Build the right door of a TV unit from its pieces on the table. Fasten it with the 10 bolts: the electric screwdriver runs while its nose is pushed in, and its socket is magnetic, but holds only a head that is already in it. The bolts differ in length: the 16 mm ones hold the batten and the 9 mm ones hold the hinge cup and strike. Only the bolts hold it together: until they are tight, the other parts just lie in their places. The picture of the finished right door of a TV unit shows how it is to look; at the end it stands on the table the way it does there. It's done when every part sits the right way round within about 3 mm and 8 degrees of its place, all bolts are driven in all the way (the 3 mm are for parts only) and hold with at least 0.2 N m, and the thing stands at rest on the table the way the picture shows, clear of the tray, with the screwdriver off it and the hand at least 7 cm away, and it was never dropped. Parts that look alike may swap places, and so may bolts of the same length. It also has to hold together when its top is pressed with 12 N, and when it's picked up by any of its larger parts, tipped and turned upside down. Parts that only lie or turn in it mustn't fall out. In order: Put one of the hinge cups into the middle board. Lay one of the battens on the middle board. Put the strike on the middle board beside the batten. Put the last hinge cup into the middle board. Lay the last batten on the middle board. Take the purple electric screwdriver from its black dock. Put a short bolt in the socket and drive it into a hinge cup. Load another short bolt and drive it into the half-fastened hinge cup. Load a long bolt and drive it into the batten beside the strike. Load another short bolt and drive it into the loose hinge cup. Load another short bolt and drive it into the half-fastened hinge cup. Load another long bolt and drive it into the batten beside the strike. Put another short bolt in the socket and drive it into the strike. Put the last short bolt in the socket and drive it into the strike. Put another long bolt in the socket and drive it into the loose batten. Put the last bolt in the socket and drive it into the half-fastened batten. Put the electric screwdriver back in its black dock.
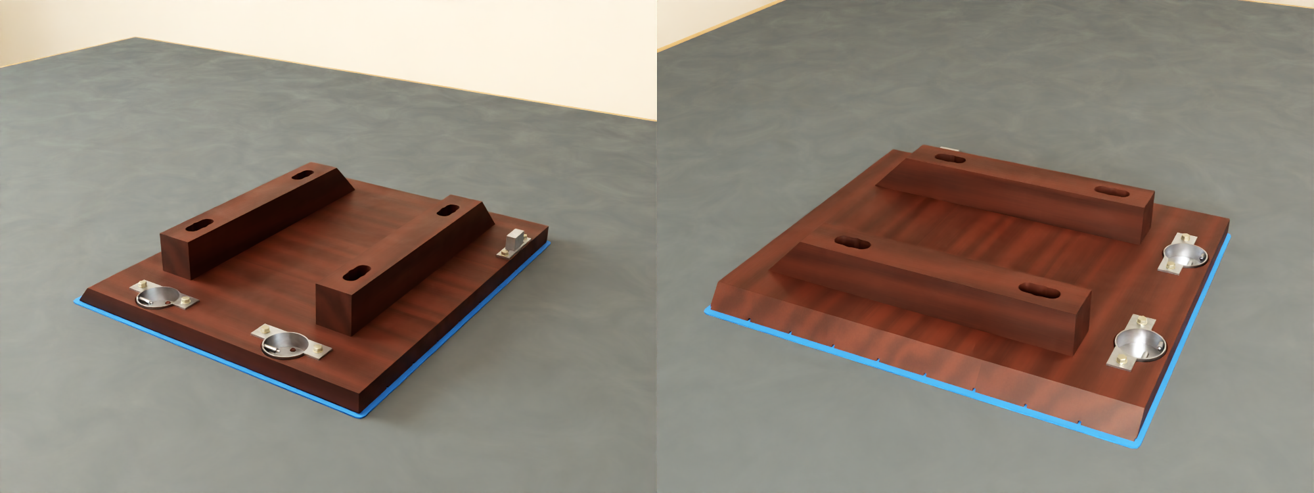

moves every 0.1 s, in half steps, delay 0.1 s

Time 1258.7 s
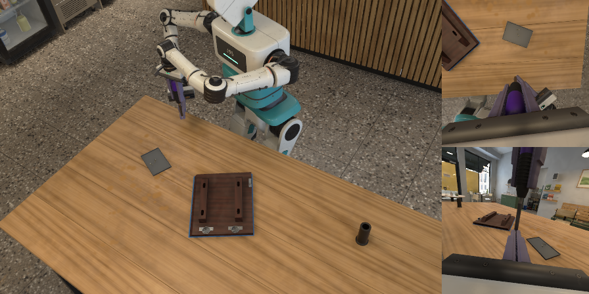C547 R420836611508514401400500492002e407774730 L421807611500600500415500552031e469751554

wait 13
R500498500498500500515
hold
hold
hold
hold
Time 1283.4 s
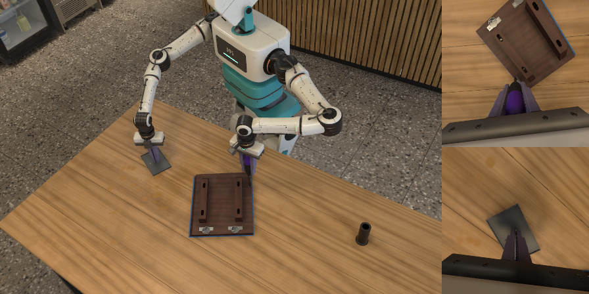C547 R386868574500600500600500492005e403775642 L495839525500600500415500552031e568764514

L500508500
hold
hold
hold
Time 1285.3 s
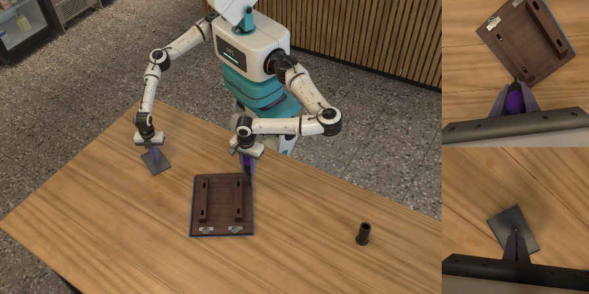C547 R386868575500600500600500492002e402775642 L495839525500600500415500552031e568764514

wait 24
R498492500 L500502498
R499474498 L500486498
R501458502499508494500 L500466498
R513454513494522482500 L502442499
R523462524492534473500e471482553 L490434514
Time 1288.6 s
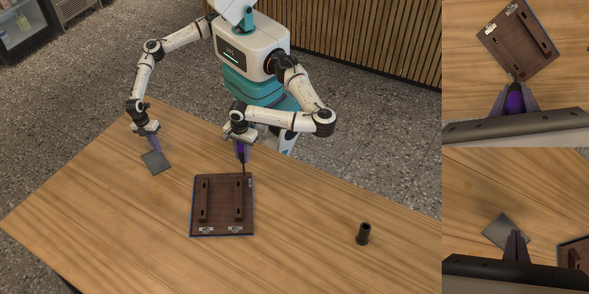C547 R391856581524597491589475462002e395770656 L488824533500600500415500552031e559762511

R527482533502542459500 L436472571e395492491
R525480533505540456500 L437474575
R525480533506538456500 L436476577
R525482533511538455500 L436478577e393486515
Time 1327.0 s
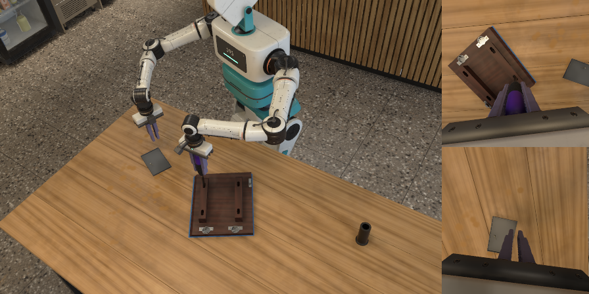C547 R387847590500600501582499557013e393775664 L446833525500600500415500553031e520766511

hold
hold
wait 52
R501502496500506500500
R506506485500524500500 L502502500
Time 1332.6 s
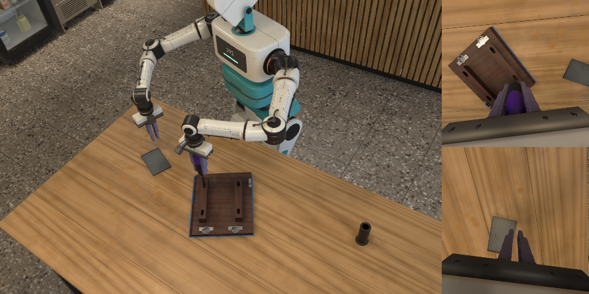C547 R387847590500600501582499557013e393775664 L446833525500600500415500553031e520766511

R509508471500542500500 L502500500
R511510464500552502500e510502465
R511510464500558502500
R509510463500558500500 L500502502
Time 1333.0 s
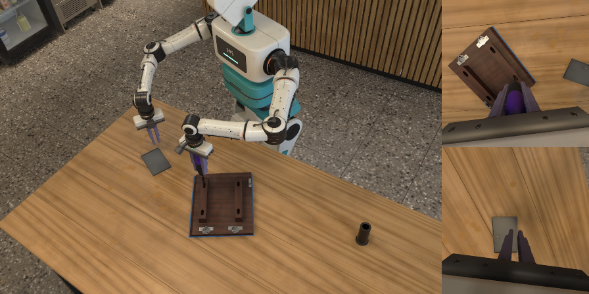C547 R389849585500600501595499532013e395776659 L446833525499600500415500553031e520766511

R509510463498558500500 L498502501
R511510462498560501500 L496502499
R511512462500560502500
R511512462500558500500 L499502498
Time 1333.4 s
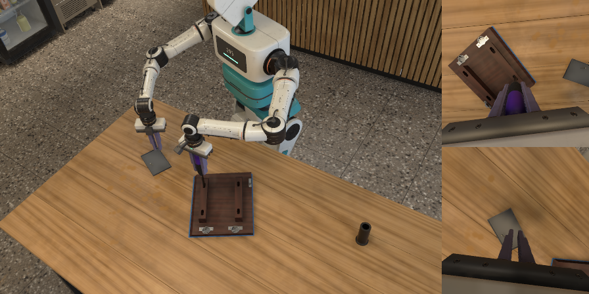C547 R392851576501600501598499481013e400779648 L446833525500600500415500553031e519766511

R509510461498558500500 L499502496
R509510463498558500500e521500464 L501502496
R511510464500558500500 L503502497
R511510462500560502500 L502502499
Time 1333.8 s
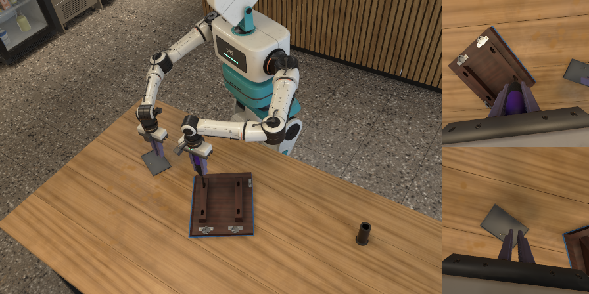C547 R394853568502600500580499441013e406779640 L446833525500600501415500553031e520766511

R511516464500556502500 L502502500
R508528469500548500500 L501502504
R506540477500536500500
R503542488500518502500 L499502504
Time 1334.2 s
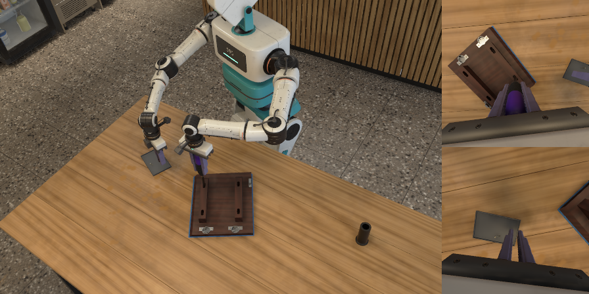C547 R397857561501600500554499416013e411781633 L446833525499600500415499553031e520766511

R500536498 L497502503
R500520502 L498502500
L500504498
hold
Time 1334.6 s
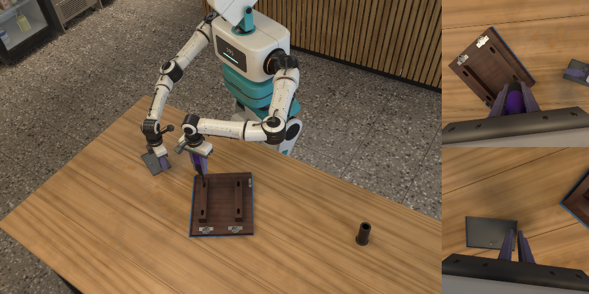C547 R397865560501600500547500412013e415784630 L446833525500600500415500552031e519766511

L500506500
hold
L500504500
hold
hold
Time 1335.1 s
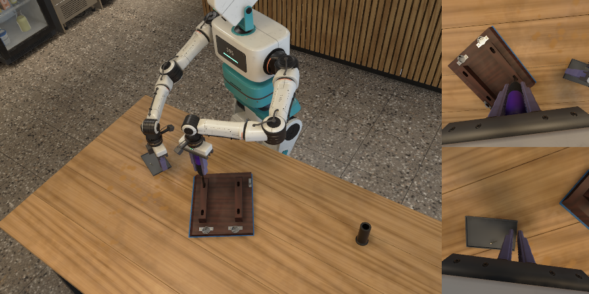C547 R397864560501600500547500412013e415784631 L446833525500600500415500553031e520766511

hold
hold
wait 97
R500488500 L500498500
R500466498 L500490500
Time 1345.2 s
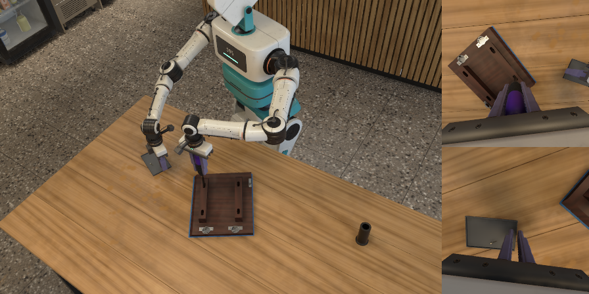C547 R397864560501600500547500412013e415784631 L446833525500600500415500553031e520766511

R492446498500488500500 L500480500
R481432502500468500500 L498472501
R473432502500452500500 L498472501
R473444500500442500500 L498474500
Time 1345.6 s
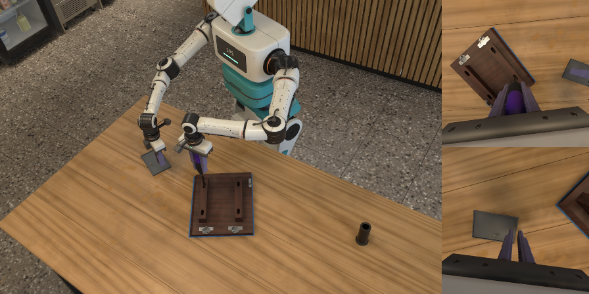C547 R394852559500600500561500421013e411777632 L446829525500600500415500553031e519764511

R476458498500438500500e498466489 L499480498
R475466500502438500500 L500490500
R479472503502438500500
R483480504500436498500
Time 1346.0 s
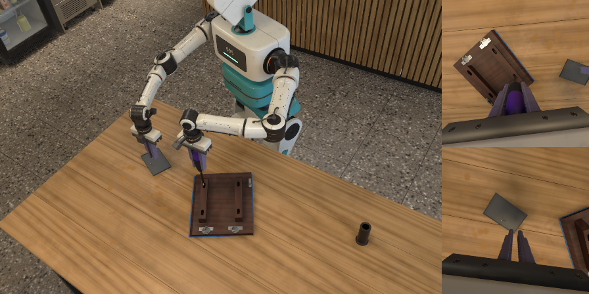C547 R389843559500600500587500451013e411772631 L446826525500600500415500552031e519763511

R482488506500436500500 L500498500
R484496506500438500500
R486504509500438500500
R489510510500436500500
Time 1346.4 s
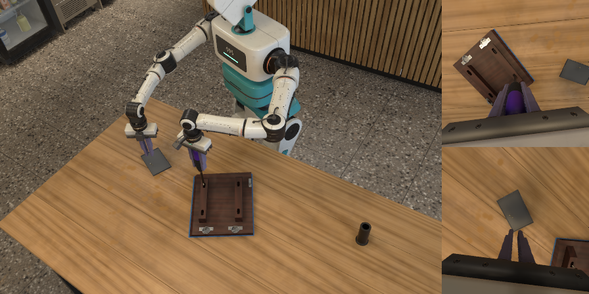C547 R384840561501600501600499504013e411770631 L446826525500600500415500553031e519763511

R490518514500436500497
R492526515500438500507
R494536515500438500500e488514518
R494544515500436500500 Le498498500
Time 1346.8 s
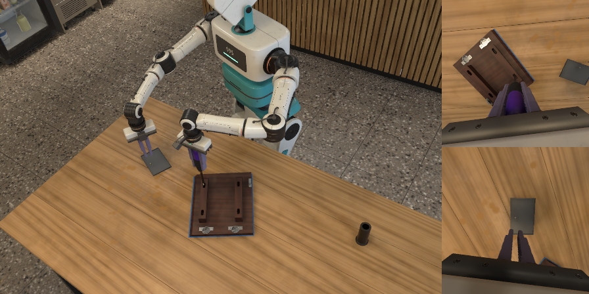C547 R382844563501600501590499545013e409772633 L446826525500600500415500553031e519763511

R496550516500444500500
R503558515500454500500
R503558511500470500500 L500498500
R501550504500488500500
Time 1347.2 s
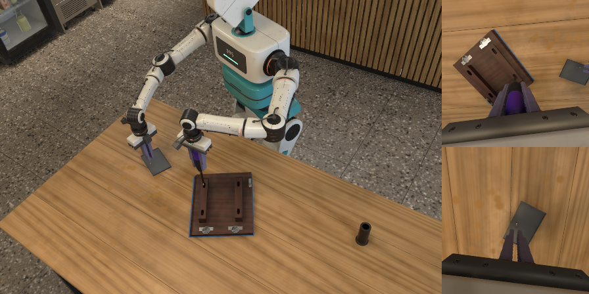C547 R382855566500600501563499578010e408778636 L446826525500600500415500553031e519763511

R500534500e512510493
hold
R500502500500500502500
hold
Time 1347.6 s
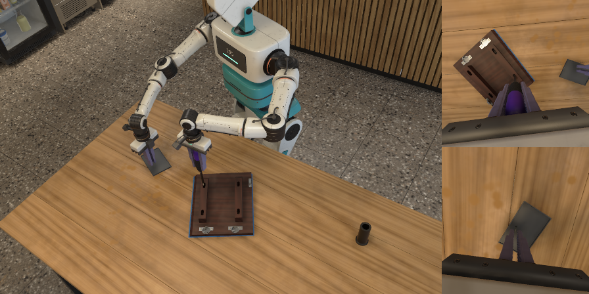C547 R382863567500600501559499581010e410781635 L446826525500600500415500553031e519762511

hold
hold
hold
hold
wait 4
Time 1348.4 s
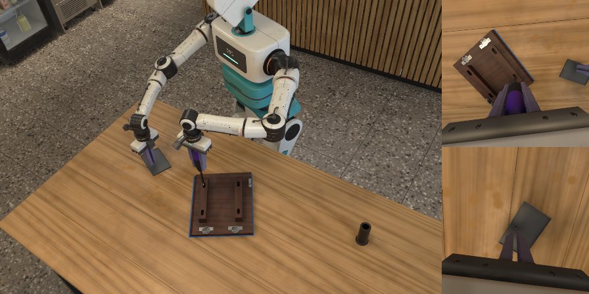C547 R382863567499600501559500581010e409781635 L446826525500600500415500553031e519762511

hold
hold
hold
hold
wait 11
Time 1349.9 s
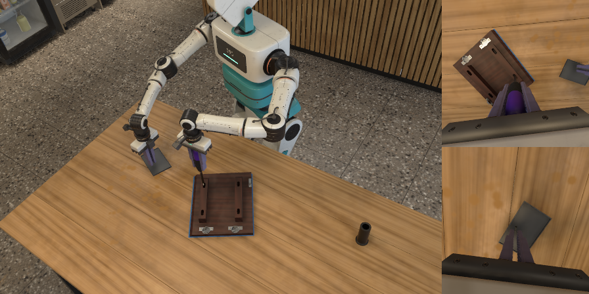C547 R382863567499600501559500581010e409781635 L446826525500600500415500553031e519762511

hold
hold
hold
hold
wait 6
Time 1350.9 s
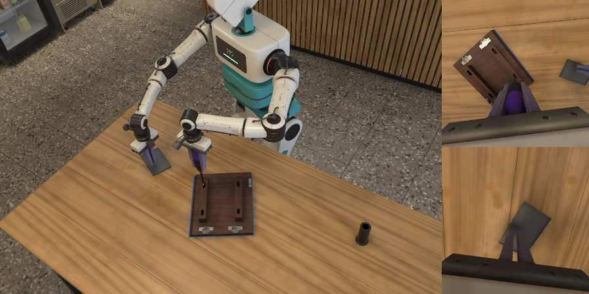C547 R382863567499600501559500581010e409781635 L446826525500600500415500553031e519762511

hold
hold
hold
hold
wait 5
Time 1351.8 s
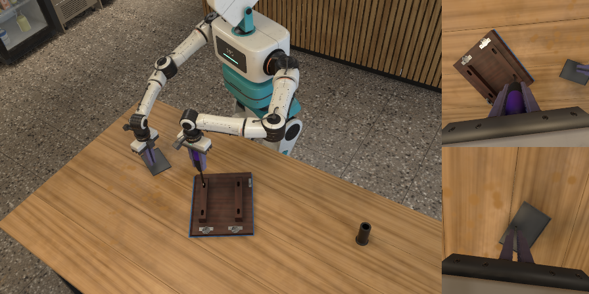C547 R382863567499600501559500581010e409781635 L446826525500600500415500553031e519762511

hold
hold
hold
hold
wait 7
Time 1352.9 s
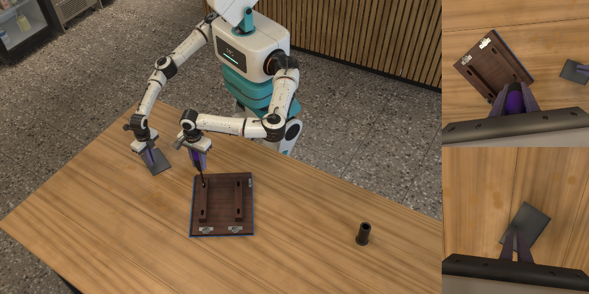C547 R382863567499600501559500581010e409781635 L446826525500600500415500553031e519762511

hold
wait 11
R500504500 L500500500
R500512500500502500500 L502506500
R500520502 L504514501
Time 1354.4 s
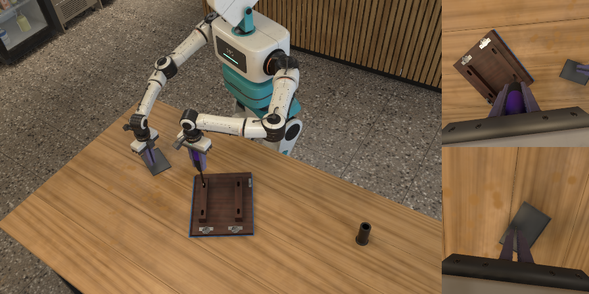C547 R382863567499600501559500581010e409781635 L446826525500600500415500553031e519763511

R500520500 L501518502
R502514499 L500514502
R500506498 L500506500
hold
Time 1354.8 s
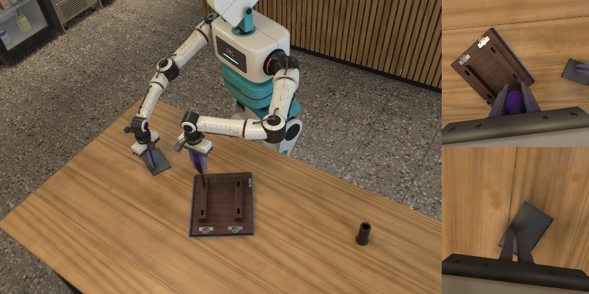C547 R382867567500600501559499581010e411783633 L446830525500600500415500553031e520764511

R500500500
R500500500500500500503
R500500502500502500503
R502500500500500500503
R500500500500500500496
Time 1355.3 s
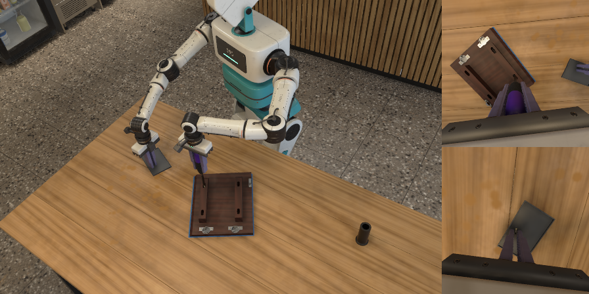C547 R382867567500600501560499580011e411783633 L446830525500600500415500553031e520764511

R500500500
hold
hold
hold
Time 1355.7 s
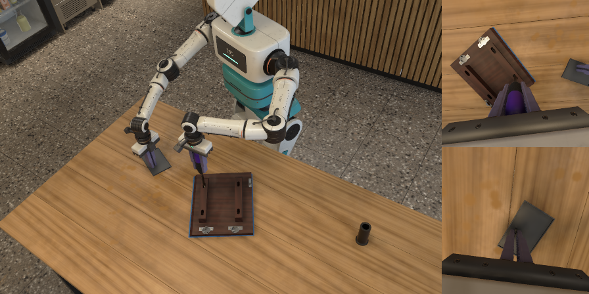C547 R382867567500600501560499580004e411783633 L446830525500600500415500553031e520764511

hold
R497498503 L500502500
R493498504 L500506502
R493502502 L500506502
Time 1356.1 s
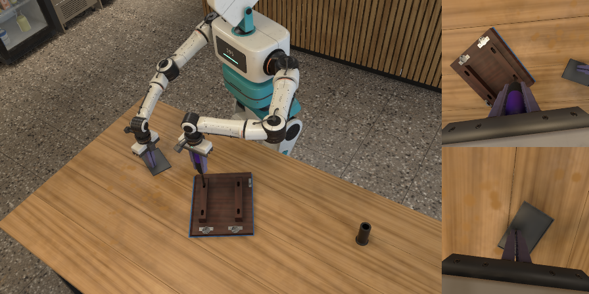C547 R381867567499600501560499580004e411783634 L446830525500600500415500553031e520764511

L500506502
L500504500
L500502500
L500502500
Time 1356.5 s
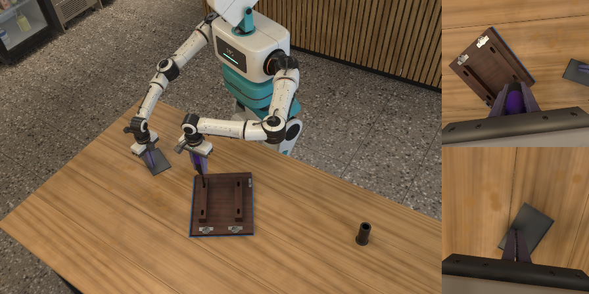C547 R381868567500600501560499580004e411783634 L446832525500600500415500553031e520765511

L502504500
hold
L500502498
hold
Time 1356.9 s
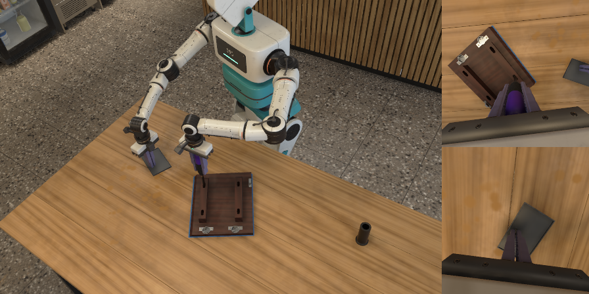C547 R381868567500600501560499580004e411783634 L446833525500600500415500553031e520765511

L500502500
R500500500500500500497
hold
hold
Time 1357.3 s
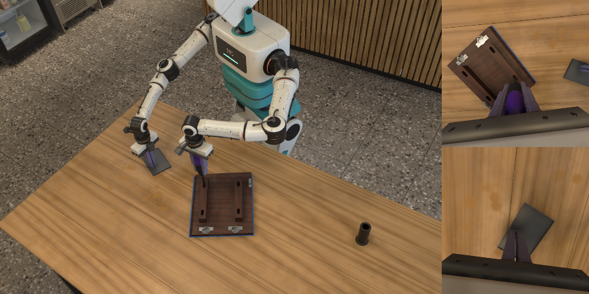C547 R381868567500600501560499580003e411783634 L446834525500600500415500553031e520766511

hold
hold
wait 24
R500492502
R500474502 L500502500
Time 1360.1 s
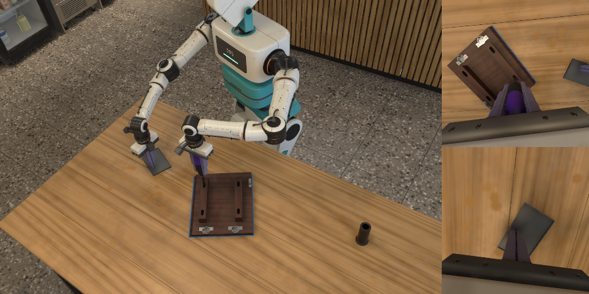C547 R381868567500600501560499580002e411783633 L446833525500600500415500553031e520766511

R503458505499508496500 L500506500
R513454513495526486500 L500508500
R520464521493542478500 L500506500
R522476528494552472500 L500506500
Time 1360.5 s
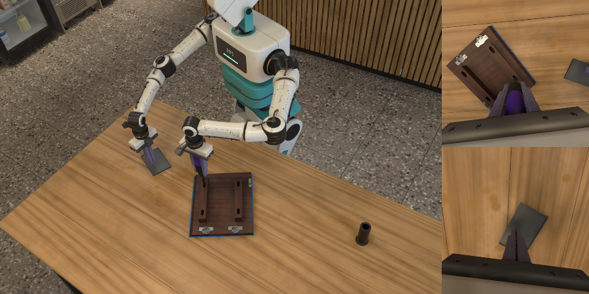C547 R383859570505600498570497572002e404781642 L446835525500600500415500553031e520766511

R526486529497554468500 L500508500
R526488529499552469500e480510549 L498512500
R526488529502552467500 L498512500
R524490528504552466500
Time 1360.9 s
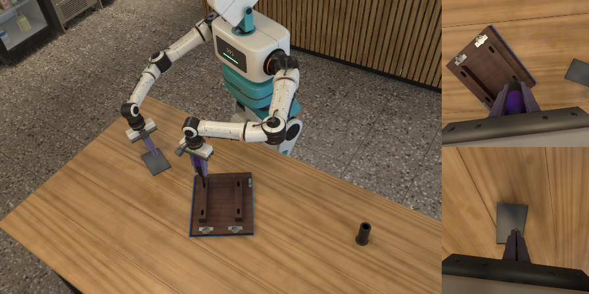C547 R387856575523597491589483543002e400782650 L446836525500600500415500553031e519767511

R523490526507550465500 L500510500
R522486528508550465500
R524486528513548464500 L500510500
R524486528515546463500
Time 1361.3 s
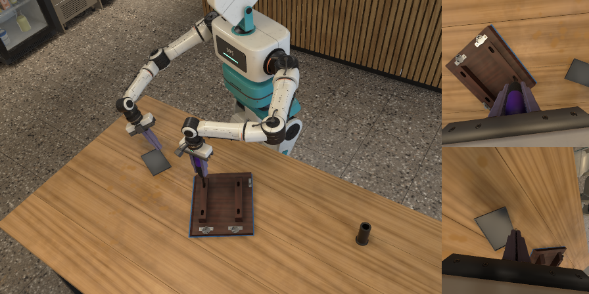C547 R393852583544588481589455500002e397787662 L446836525500600500415500553031e519767511

R524486528516544461500e495510536
R522484530518544461500 L500510498
R522484530520542460500
R522484528522538458500
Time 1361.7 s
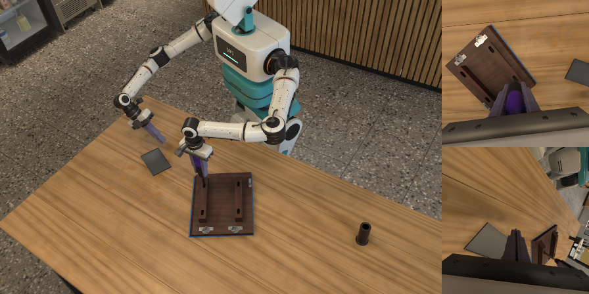C547 R397850588559577475571436469002e397789669 L446836525500600500415500553031e519767511

R522484530525536457500
R522482530527534457500
R522482530529532456500
R520480528529530456500
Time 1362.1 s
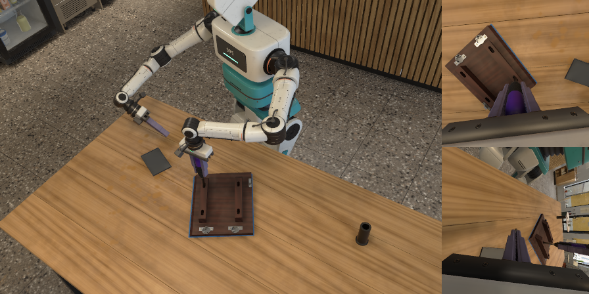C547 R402846595573561469535428440002e397793675 L446836525500600500415500553031e519767511

R518480527531528456500 L500510500
R520482528532526454500e503510521
R521484526534524453500
R518484527536520453500
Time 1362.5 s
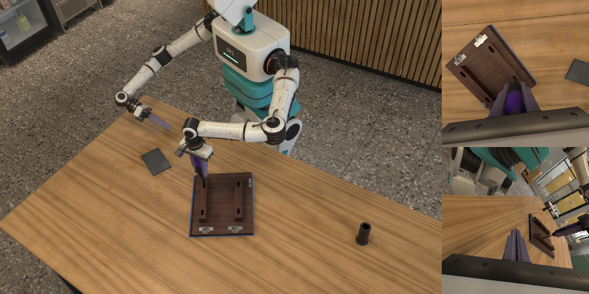C547 R407841601583542464496440420002e398796680 L446836525500600500415500552031e519767511

R518482529534516453500 L500510500
R519482531536514453500 L502510500
R522482530536512453500
R527482525536508455500 L502510500
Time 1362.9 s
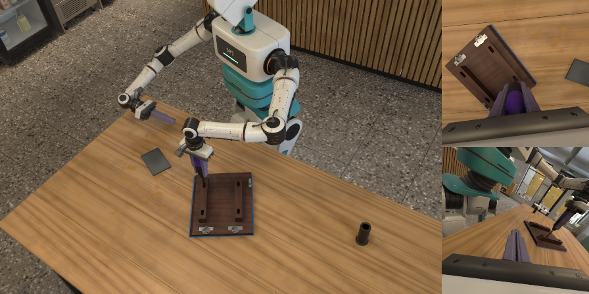C547 R410837608590521461468471410002e400799684 L446836525500600500415500553031e519767511

R534486514529506464500
R539494499515502479500e506506524 L500510500
R534500488506500493500
R517502490 L500510500
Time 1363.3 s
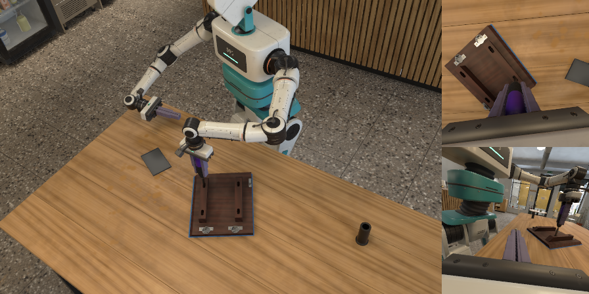C547 R418835611591506460460499409002e402802690 L446837525500600500415500552031e520767511

hold
L500510500
L500512500
hold
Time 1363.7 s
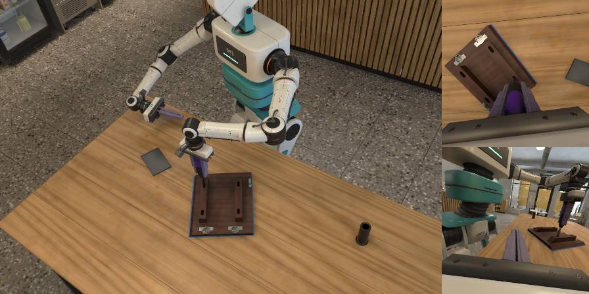C547 R420835610591506460460500408002e402802690 L446837525500600500415500552031e519767511

hold
hold
L502510500
hold
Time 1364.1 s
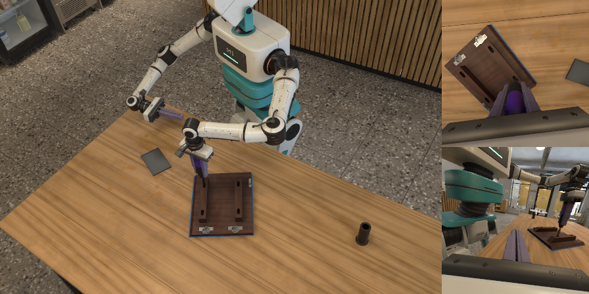C547 R420835610591506460460500408002e402802690 L446837525500600500415500553031e519767511

L500510500
hold
hold
hold
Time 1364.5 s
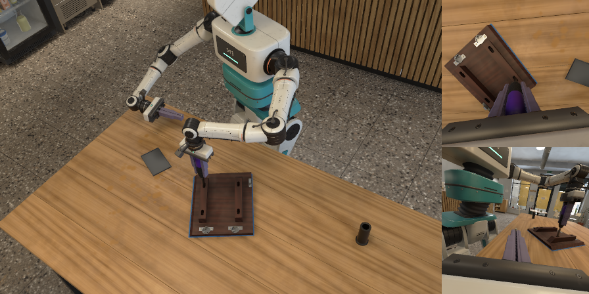C547 R420835610591506460460500408002e402802690 L446837525500600500415500552031e519767511

hold
L500510500
hold
L500510500
